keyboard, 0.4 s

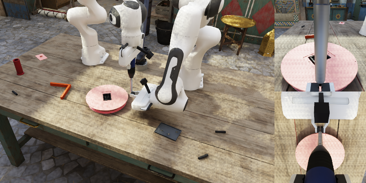R -20 561 992, 0 100 -1, -39 -1 -92, 37. L -9 740 986, -91 8 40, 40 -1 92, 3. Camera 1603, 1 59 81, 100 -2 0

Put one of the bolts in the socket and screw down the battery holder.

R> f7 x9 L> z3
